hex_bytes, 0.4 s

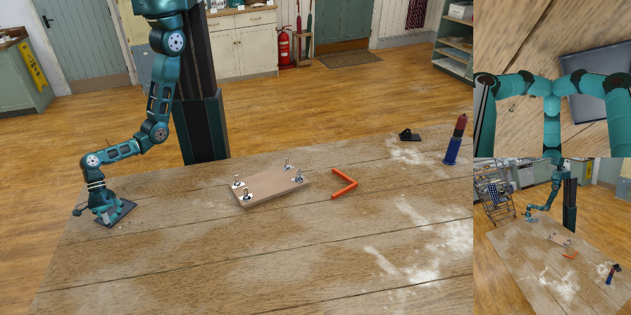R -567 830 866, -2 100 6, -28 -6 96, 0, tips 0 -8 136, 7 4 136, -7 4 136. Base. Camera 870, -6 56 82, 99 11 0

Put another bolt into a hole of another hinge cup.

5087D6734854824553FFF80080080080E810811800800800800800800
